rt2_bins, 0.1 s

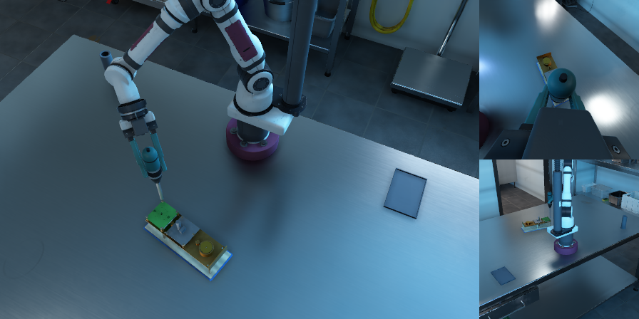R 354 -109 228, 41 49 -77, 76 -64 0, 36. Camera 804 348 1128, -52 -25 -82, -44 90 0

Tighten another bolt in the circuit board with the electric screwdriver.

0 128 128 126 128 128 128 255
